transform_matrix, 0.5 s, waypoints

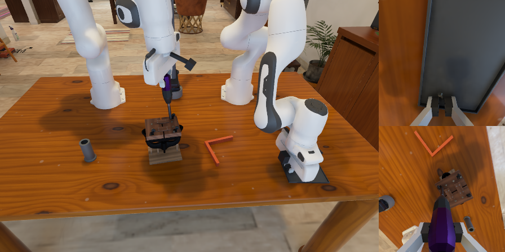R 435 -25 319, -4 7 -100, 92 -40 -6, 32. L 585 432 16, 0 0 -100, 99 12 0, 8. Camera 1118 3 669, -78 6 -63, 7 100 1
right matrix: 0.401 0.915 -0.037 0.435 0.915 -0.399 0.067 -0.025 0.046 -0.061 -0.997 0.319; gripper: 0.032
left matrix: -0.124 0.992 0.001 0.585 0.992 0.124 0.000 0.432 0.000 0.001 -1.000 0.016; gripper: 0.008

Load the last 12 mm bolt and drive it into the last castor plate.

right matrix: 0.401 0.916 -0.031 0.435 0.915 -0.399 0.063 -0.025 0.045 -0.053 -0.998 0.313; gripper: 0.024
left matrix: -0.124 0.992 0.000 0.585 0.992 0.124 0.000 0.432 0.000 0.000 -1.000 0.016; gripper: 0.009
